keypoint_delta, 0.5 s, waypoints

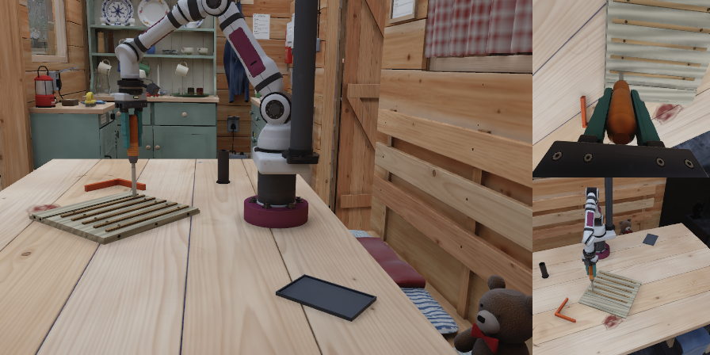R -366 213 1340, 0 100 0, -57 0 -82, 30. Camera 1149, 1 22 98, 100 -2 0

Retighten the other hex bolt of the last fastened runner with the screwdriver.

R499504501485499474518499522
